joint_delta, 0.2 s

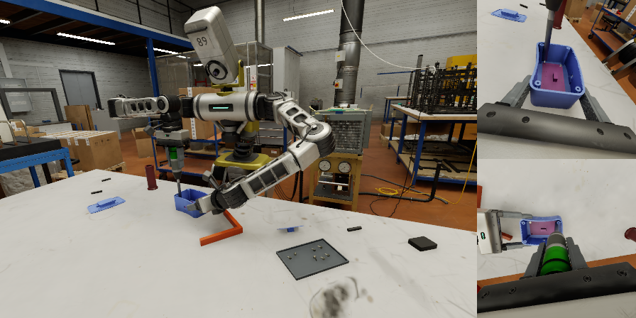R joints 93 27 -87 114 -86 93 -93, 356 -54 178, 0 0 -100, 1 -100 0, 35. L joints 69 43 -105 92 -29 49 -105, 355 38 40, -32 -85 -42, -94 35 1, 81. Torso joints 362. Base. Camera 934 491 406, -86 -44 -28, -44 90 -5

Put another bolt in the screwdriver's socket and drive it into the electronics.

R497500498499496498499490 L496499500497499498496490
